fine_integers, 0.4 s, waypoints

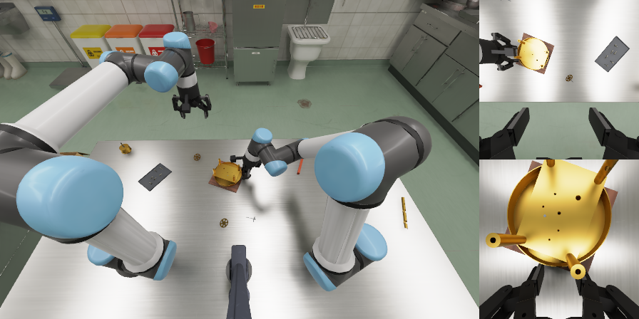R 438 -32 38, 0 25 -97, 100 -2 0, 46. L 534 177 337, 0 0 -100, 0 100 0, 85. Camera -86 -1 856, 60 -1 -80, -2 -100 0
43765,-3179,3839,-21110,-20585,-2695,4640,53369,17704,33685,-1,-31411,53,8539

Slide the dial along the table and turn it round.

43641,-4441,7795,-21078,-20585,-2733,4622,55390,21344,32420,1136,-31396,47,1278
